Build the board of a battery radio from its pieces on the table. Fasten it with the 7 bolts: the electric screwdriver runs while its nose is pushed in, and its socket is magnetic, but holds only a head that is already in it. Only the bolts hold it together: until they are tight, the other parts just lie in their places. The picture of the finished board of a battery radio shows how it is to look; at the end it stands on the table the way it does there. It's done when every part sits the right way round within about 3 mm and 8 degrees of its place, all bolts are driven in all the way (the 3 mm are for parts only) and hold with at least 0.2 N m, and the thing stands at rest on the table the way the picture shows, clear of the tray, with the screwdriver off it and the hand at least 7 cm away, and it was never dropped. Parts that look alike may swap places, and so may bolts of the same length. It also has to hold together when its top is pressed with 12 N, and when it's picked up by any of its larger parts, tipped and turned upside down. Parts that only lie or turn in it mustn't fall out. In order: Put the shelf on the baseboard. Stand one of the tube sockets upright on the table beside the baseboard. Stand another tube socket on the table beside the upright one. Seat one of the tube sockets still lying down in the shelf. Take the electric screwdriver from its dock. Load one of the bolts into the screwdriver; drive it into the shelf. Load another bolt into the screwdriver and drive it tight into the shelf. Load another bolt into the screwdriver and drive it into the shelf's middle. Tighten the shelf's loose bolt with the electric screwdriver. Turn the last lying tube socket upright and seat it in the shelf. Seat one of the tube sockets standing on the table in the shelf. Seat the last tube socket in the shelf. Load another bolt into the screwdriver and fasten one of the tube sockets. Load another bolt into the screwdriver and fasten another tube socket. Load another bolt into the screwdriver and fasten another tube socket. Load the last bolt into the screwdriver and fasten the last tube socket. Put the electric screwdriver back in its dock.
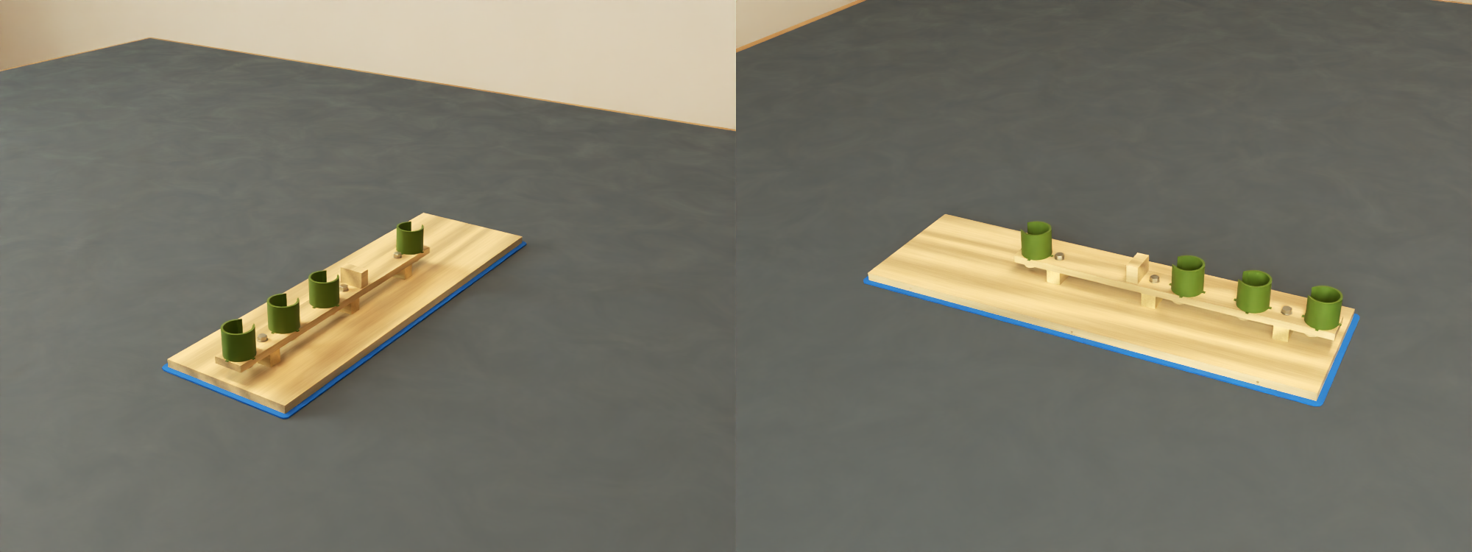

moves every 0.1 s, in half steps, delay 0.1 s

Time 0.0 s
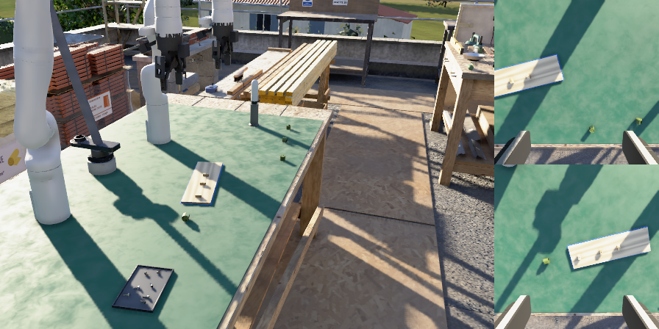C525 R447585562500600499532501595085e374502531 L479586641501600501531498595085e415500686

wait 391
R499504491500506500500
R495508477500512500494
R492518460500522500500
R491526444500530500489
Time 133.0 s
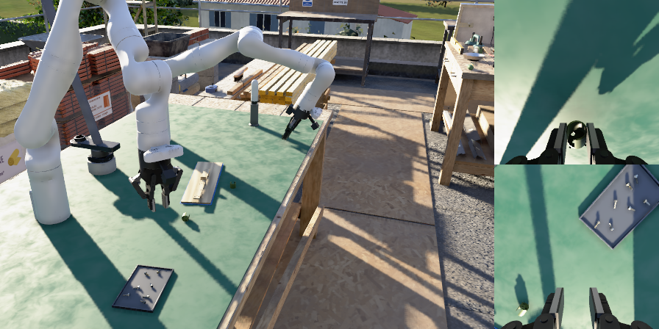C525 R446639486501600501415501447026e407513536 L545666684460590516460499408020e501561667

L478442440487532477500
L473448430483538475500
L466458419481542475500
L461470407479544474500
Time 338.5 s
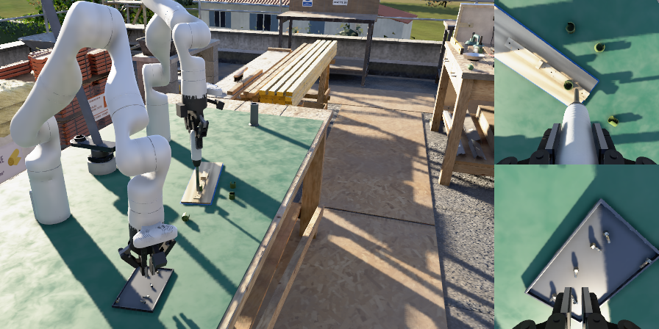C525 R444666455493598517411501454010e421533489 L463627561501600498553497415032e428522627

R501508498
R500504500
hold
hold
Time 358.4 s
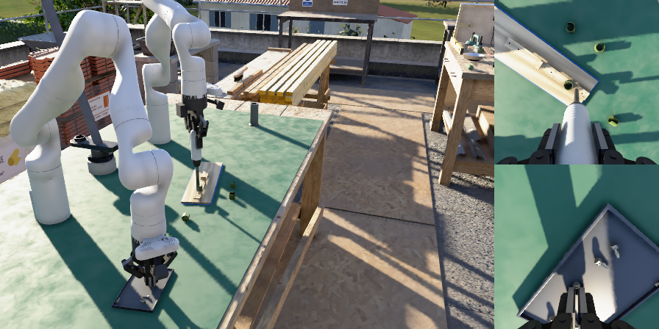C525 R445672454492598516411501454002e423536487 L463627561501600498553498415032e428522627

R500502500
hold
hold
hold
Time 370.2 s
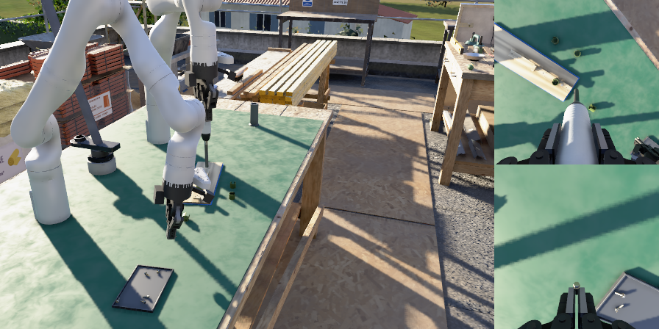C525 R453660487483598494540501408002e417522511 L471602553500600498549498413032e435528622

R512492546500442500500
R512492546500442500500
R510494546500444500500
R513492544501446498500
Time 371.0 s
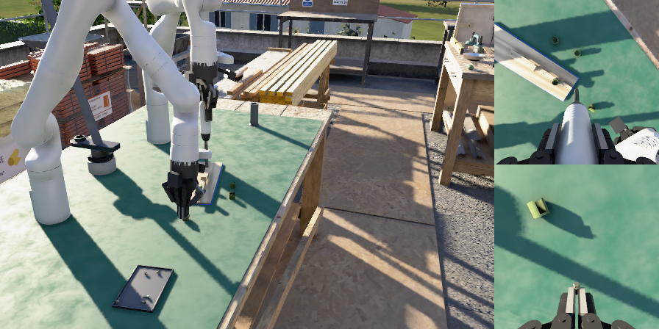C525 R458656507495599491593501463002e410517511 L471602553500600498549498413032e435528622

R511494544543492485500
R511492542547498484500
R511494542552502484500
R513494542556502483500
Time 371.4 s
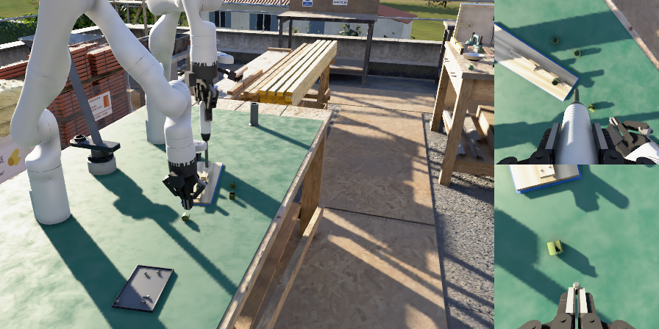C525 R460655516506598521595501470002e402519492 L471602553501600498549498413032e435528622

R513492542558502484500
R515492545559502482500e466588349
R514492547559502482500
R513490544561502482500
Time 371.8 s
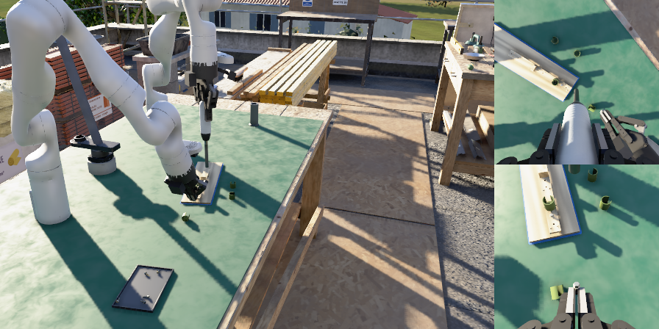C525 R463654526517581556595501470002e396535463 L471602553501600498549498413032e435528622

R515488543559502482500
R515490543556502483500
R516490547547502486500
R516490547537504489500
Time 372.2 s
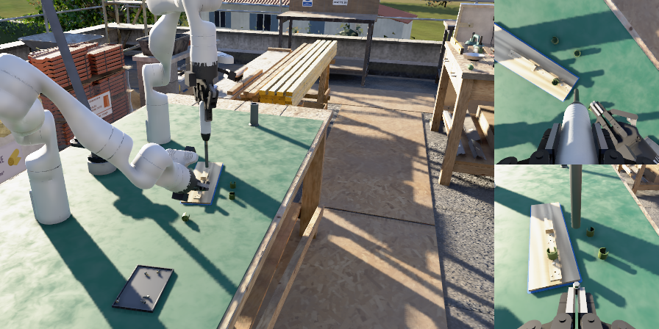C525 R466652536525550583595501470002e390566440 L471602553501600498549498413032e435528622

R515492549523502493500
R513496542512502496500
R509494537505500497500
R505498523502500501500
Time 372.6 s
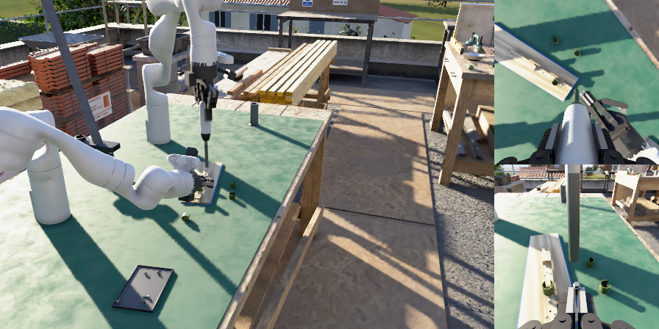C525 R469650546528537589595500470002e393578436 L471602553501600498549498413032e435528622

R504498512
hold
hold
R500502500
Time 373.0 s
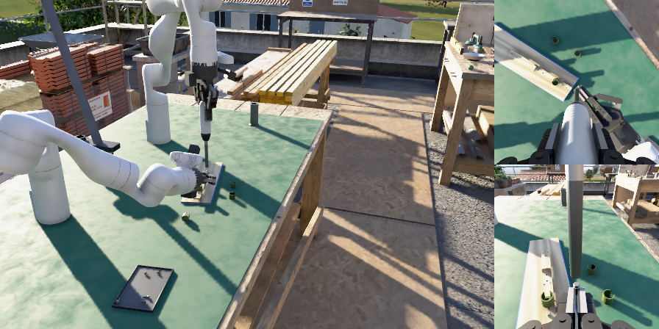C525 R470650548528536589595501470002e394578437 L471602553500600498549498413032e435528622

hold
hold
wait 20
L501500498
L503504499
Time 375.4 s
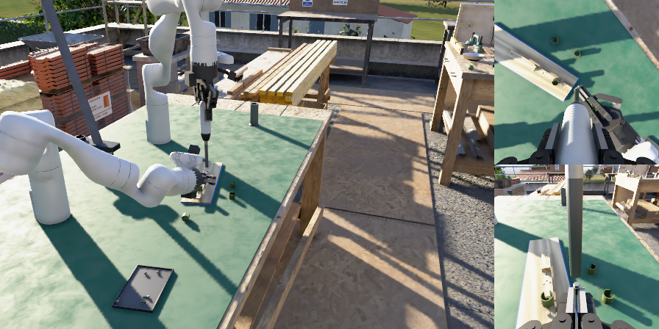C525 R470650548528536589595501470002e394579437 L471602552501600498549498413032e435528621

L503508499
L500508500
R500498500 L498508499
L498506499
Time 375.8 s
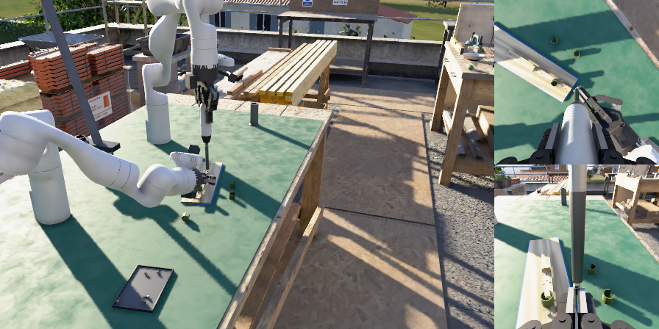C525 R470650548528536589595501470002e394579437 L472604552500600498549498413032e435528621

L500504500
L500502500
L500502500
hold
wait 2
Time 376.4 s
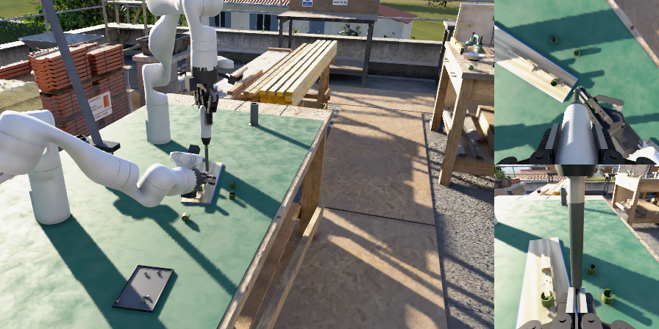C525 R470650548528537589595501470002e394578437 L471605552500600498549498413032e435528621

hold
hold
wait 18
L500500500500510500500
L500500500500524500500
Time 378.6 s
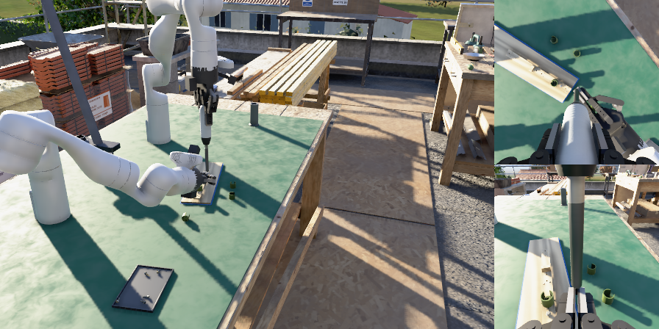C525 R470650548528537589595501470002e394578437 L471605552500600498547498412032e435528621

L500500500500534500500
L500500500500536500500
L500498500500536500500
L500498500500534500500
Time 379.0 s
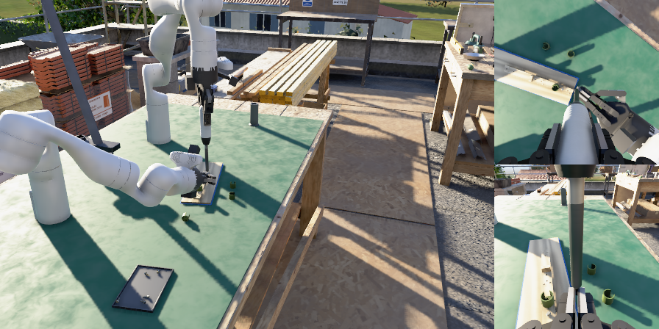C525 R470650548528537589595501470002e394578437 L472605552500600498522498403032e436528622

L500500500498534499500
L501498498498536499500
L501498498500536500500
L501498498500536500500
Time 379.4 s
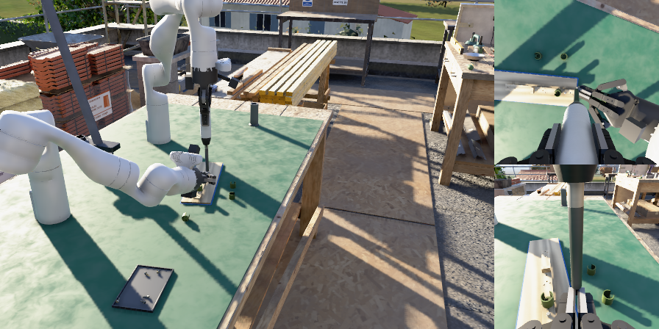C525 R470650548528536589595501470002e394578437 L472605552500600499496499400032e437529622

L500498500498536499500
L500498500497534501500
L500498500500534500500
L501500498500536500500
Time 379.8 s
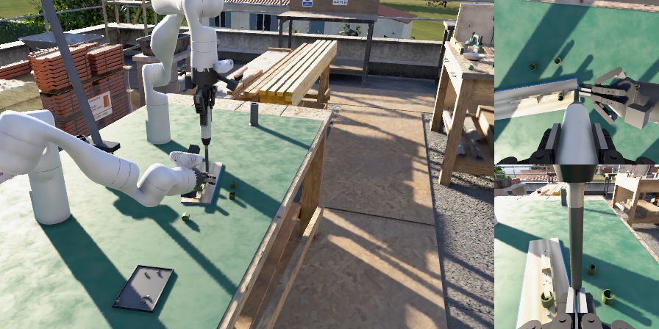C525 R470650548528536589595501470002e394578437 L472605552499600498470498404032e439528623

L501502498500536500500
L500502500499534502500
L500502500498534499500
L498500499498532499500
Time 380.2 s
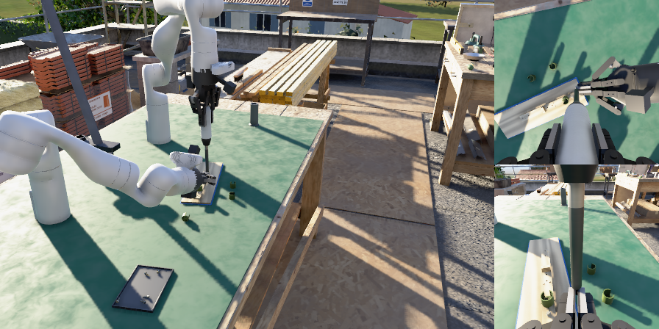C525 R470650548528537589595501470002e394578437 L472606551499600498447498416032e440528623

L500500500500520500500
hold
hold
hold
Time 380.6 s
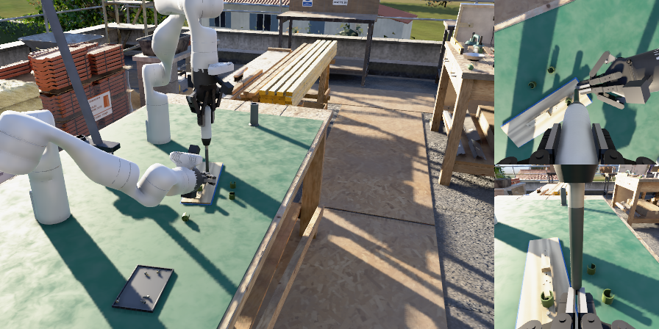C525 R470650548528537589595501470002e394578437 L472606551499600499439498420032e441529624

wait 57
R500500500500500500504
hold
hold
hold
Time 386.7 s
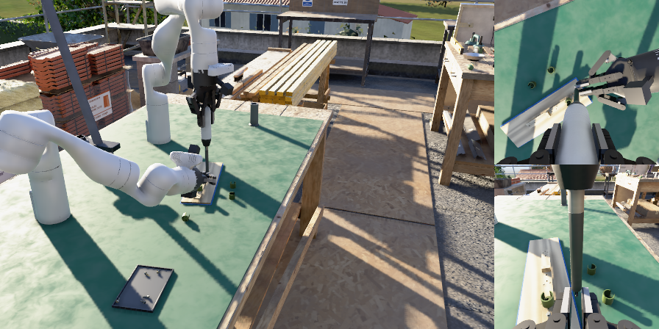C525 R470650548528537589595501470010e394578437 L472606551498600499439498421032e441529623

hold
R498500493
R494500485
R491502472 L500492500
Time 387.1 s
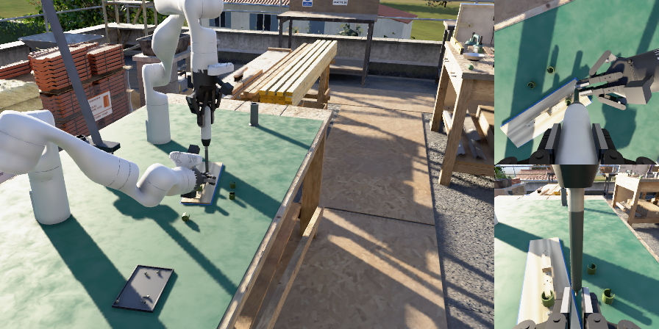C525 R469650547528537589595501470010e393578436 L472606551499600499439498421032e440529624

R489502465 L499490504
R489500458493506502500 L496490518
R489498458483512507500 L494494536
R488498460473518512500 L493502559
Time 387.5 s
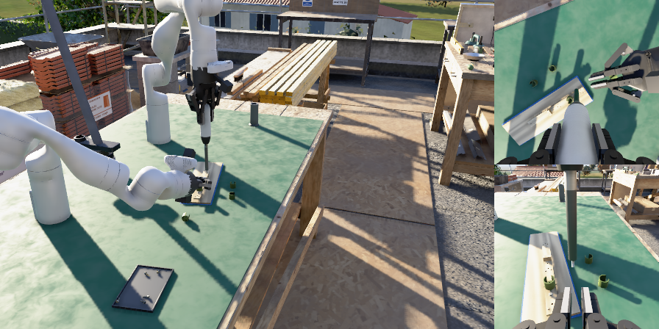C525 R467650538531542585594501465010e387571436 L471605555499600499439498421032e439525627

R490500461465522516500 L492512575
R491502465460526518500 L492520588
R492502468459530522500 L490524594
R491502470460530527500 L489526596
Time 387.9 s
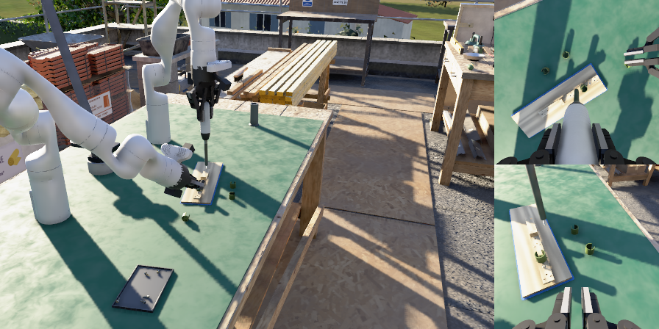C525 R464651531537567564585502448010e385542452 L470609573499600498439498421032e435514643

R494500468460530527500 L489524591
R494498473466526527500 L489522577
R495498477472522522500 L490520562
R494498479474520521500 L491520554
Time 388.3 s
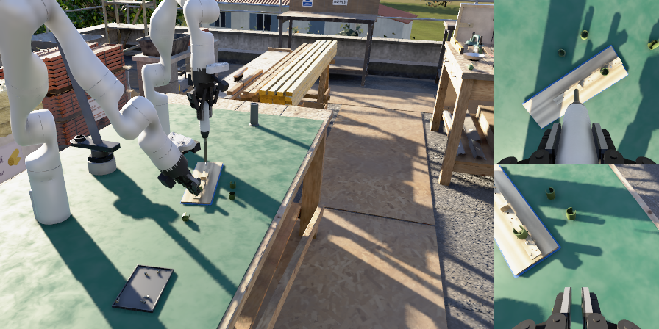C525 R463651525533586538573502432010e391518483 L467615589499600498439498421032e431508655

R493498483478518522500 L494516542
R495498484480518521500 L498516531
R495500484480516521500 L499518523
R494500485480516523500e530486599 L497518522
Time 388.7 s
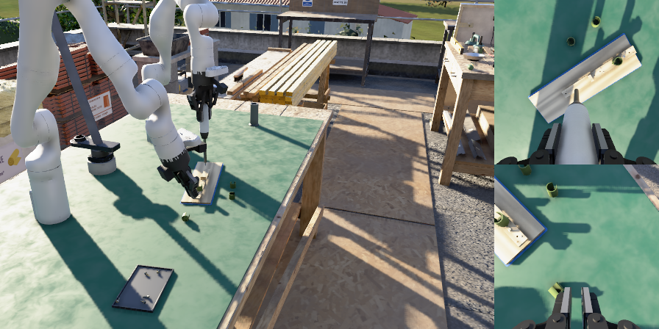C525 R462650521524595522563502423010e396511505 L466619597498600499439498421032e430506659

R495498484482516523500 L499516515
R493500483484516524500 L500516506
R494502481483518526500 L501516503
R492504480482520530500 L499514502
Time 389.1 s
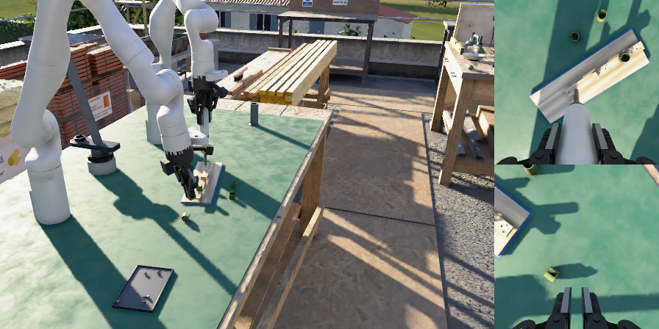C525 R461649517510599508552502415010e401511519 L466623599499600499439498421032e430507659

R491504478480522534500 L500510500
R487504475481524538500 L498508499
R487504470483530539500e575544540
R487504464485538537500 L500500500
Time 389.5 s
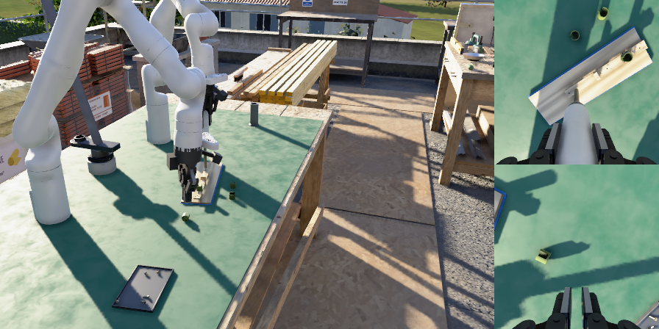C525 R459649512486599496534501406010e413517528 L466625599499600499439498421032e430507658

R486504460492544531500
R485504455496548524500
R485504451499554516500
R485504451501556511500
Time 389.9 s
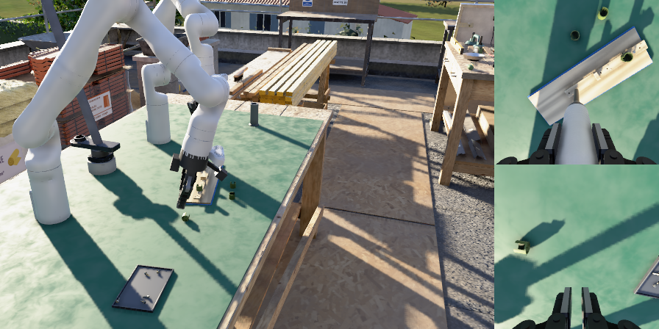C525 R456649503469595501499501400010e424524526 L466625599499600499439498421032e430507658

R484502446502558507500
R484502446501558504500
R484502448501558503500
R487502451500558500500
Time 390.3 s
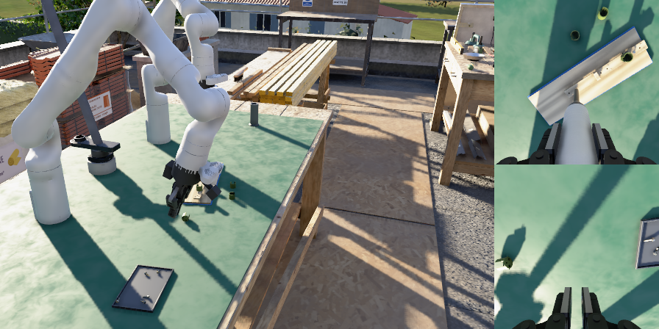C525 R453649492469594515458501409010e426527517 L466625599499600499439498421032e430507658

R487504451500558500500
R488510454500558500500
R489516452500558500500
R490520454501556498500
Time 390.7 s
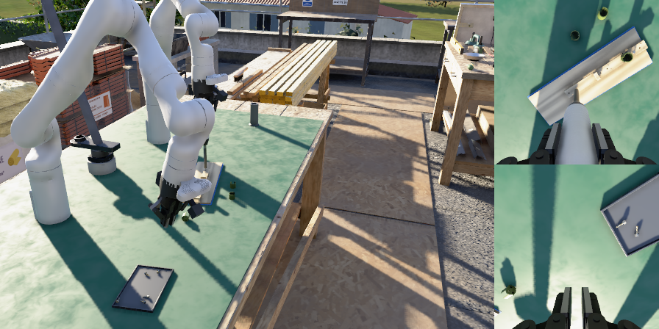C525 R451651482478594527423500436010e425529508 L466625599499600499439498421032e430507658

R490524454501558498500
R489528456500558500500
R491532457500556500500e503518465
R492532460500554500500
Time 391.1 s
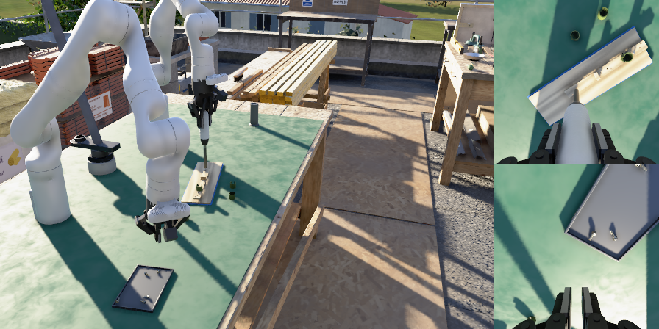C525 R449657473491594533404500473010e425532499 L466625599499600499439498421032e430507658

R489534465500546500500
R490536473501536498500
R493534483501524498500
R497532491500514500500
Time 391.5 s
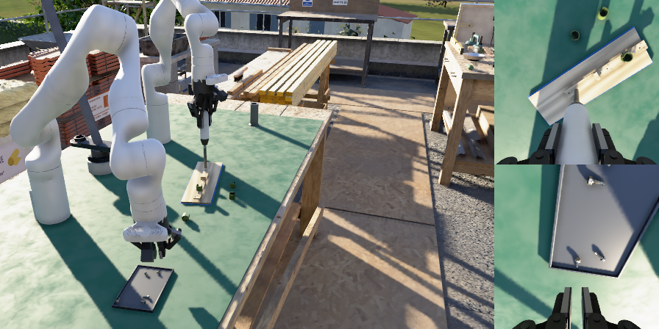C525 R447664467501594535400501501010e426536493 L466625599499600499439498421032e430507658

R503522499
R500514500
R500508500
hold
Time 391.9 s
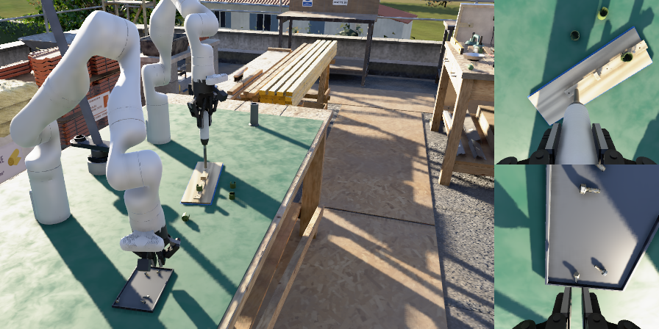C525 R447668467502594535400500503010e427538491 L466625599499600499439498421032e430507658

hold
hold
hold
hold
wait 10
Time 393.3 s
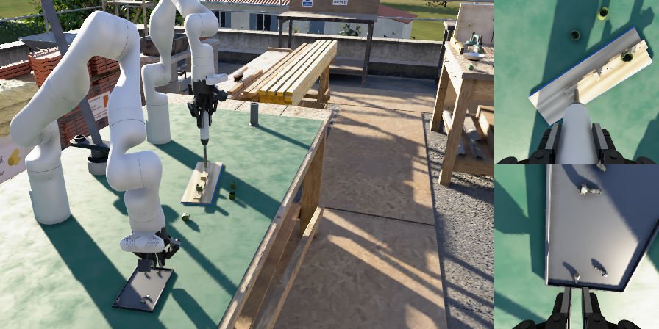C525 R447668467502594535400501503010e427538491 L466625599499600499439498421032e430507658

hold
hold
hold
hold
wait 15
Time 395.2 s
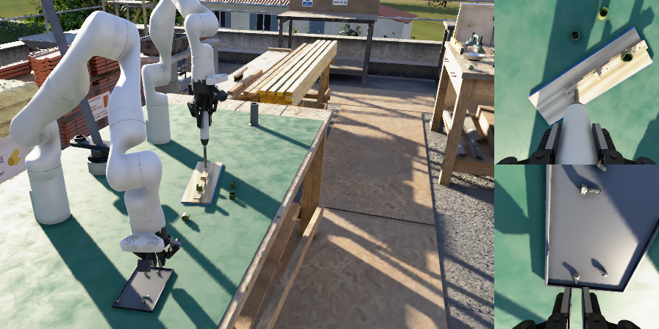C525 R447668467502594535400501503010e427538491 L466625599499600499439498421032e430507658

hold
hold
hold
hold
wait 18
